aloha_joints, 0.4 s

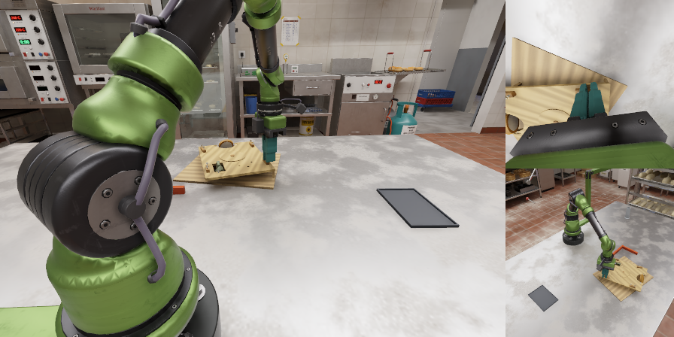R joints 37 41 21 87 -35 65 -140, 448 -187 57, 0 0 -100, -93 -37 0, 6. Camera -174 -122 314, 90 -2 -43, -3 -100 -1
[0.647, 0.724, 0.373, 1.512, -0.611, 1.127, -2.445, 0.07]

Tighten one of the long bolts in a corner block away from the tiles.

[0.567, 0.696, 0.246, 1.530, -0.494, 1.099, -1.888, 0.07]
